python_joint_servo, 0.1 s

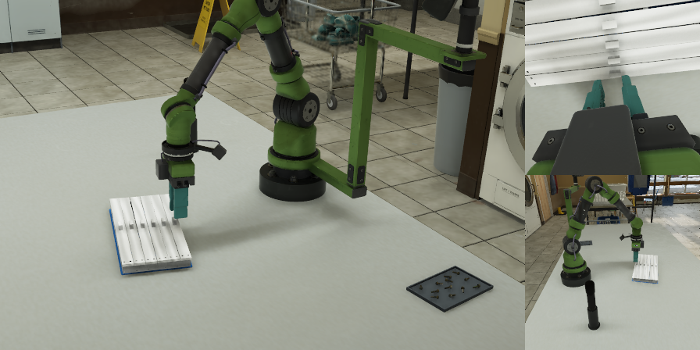R joints -17 22 -1 116 -13 48 14, 360 102 824, 1 -1 -100, -19 -98 0, 30. Camera 950 1445 1538, -47 -79 -40, -87 50 3
arm.servo_j([-0.302, 0.385, -0.025, 2.019, -0.220, 0.844, 0.247])
arm.gripper.move(0.030)

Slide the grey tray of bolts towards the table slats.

arm.servo_j([-0.333, 0.322, 0.030, 2.059, -0.254, 0.871, 0.149])
arm.gripper.move(0.009)
